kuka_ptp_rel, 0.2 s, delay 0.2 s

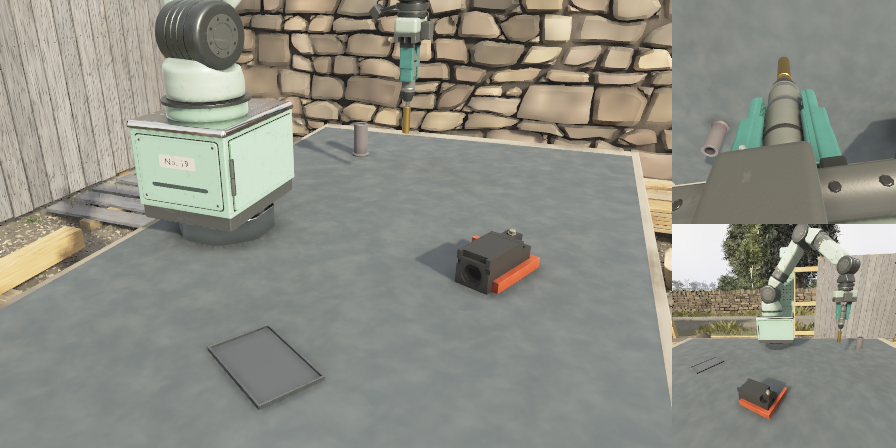R joints -76 32 -28 103 19 49 39, 272 362 267, 0 1 -100, 0 -100 -1, 31. Camera 638 -919 476, -36 84 -40, 92 39 -1

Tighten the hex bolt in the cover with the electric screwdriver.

PTP_REL {A1 4.89, A2 -0.07, A3 -0.80, A4 0.79, A5 0.75, A6 -0.31, A7 -3.68}
GRIP(20.6)
